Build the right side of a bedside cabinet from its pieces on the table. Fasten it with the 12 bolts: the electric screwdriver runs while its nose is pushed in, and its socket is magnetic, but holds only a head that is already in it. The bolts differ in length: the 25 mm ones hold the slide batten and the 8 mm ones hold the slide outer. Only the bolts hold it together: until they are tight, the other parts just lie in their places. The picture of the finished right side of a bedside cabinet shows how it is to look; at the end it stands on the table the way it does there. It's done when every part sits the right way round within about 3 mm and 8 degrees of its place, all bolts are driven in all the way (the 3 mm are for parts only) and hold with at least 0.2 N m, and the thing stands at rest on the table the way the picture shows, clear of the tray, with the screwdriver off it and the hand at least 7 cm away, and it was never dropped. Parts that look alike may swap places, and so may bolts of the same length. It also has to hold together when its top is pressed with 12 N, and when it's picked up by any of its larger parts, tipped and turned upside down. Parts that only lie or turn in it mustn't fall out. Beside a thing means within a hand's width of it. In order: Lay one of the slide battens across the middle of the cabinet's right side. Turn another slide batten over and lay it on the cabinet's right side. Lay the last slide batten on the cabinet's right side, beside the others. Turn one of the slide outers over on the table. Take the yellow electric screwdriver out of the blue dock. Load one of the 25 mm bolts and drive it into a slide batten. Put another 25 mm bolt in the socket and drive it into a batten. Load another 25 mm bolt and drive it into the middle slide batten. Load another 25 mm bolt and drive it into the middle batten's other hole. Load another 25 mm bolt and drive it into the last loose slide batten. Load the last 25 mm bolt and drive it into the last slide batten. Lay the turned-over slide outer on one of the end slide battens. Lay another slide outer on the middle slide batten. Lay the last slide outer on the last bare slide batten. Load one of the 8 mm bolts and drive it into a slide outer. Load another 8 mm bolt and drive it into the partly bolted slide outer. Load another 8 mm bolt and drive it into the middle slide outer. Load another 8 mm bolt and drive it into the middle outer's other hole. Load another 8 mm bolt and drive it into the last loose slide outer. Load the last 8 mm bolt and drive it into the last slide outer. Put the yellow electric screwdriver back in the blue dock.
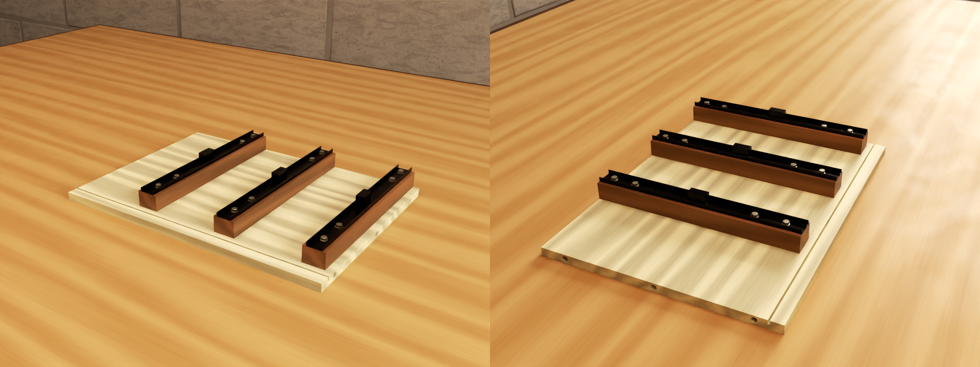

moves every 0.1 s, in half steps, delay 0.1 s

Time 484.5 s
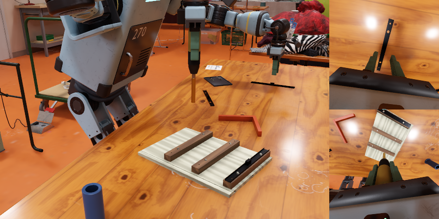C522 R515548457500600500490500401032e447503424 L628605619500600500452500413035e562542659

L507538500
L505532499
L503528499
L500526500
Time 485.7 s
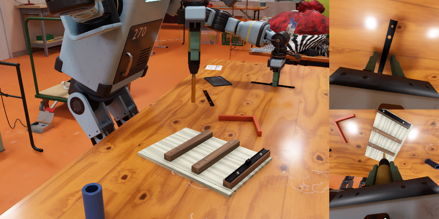C522 R515548457500600500490500401032e447503424 L629619618500600500451500413033e563547654

hold
hold
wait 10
L499496502
L499484502
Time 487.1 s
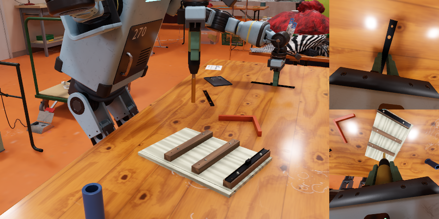C522 R515548457500600500490500401032e447503424 L629619618500600500451500413014e563547654

L501468503
L500446500
L496428491499496502500
L485420470499486502500
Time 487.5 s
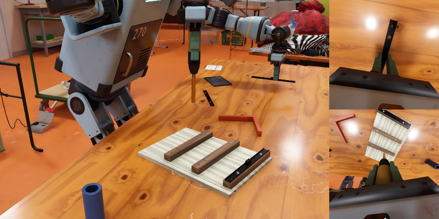C522 R516548457500600500490500401032e447503424 L629610618500600500451500413014e563544656

L474424449500478500500
L465436434500470500500
L459448424500464500500
L456458418501462503500
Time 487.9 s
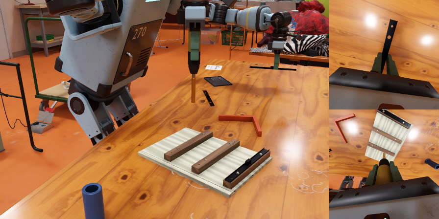C522 R515548457500600500490500401032e447503424 L623594607501600500468500405014e564540658

L454462414499460502500
L453470411500460500500
L454478409500460500500
L454486409499458502500
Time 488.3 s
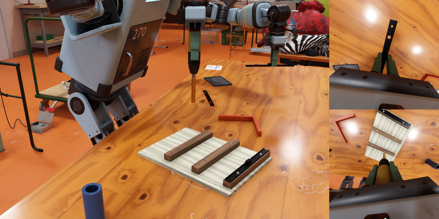C522 R515548457500600500490500401032e447503424 L612586585501600500501500400014e567541648

L458492411499458502500
L465500423500466500500
L472502439500472500500
L476504455500478500500
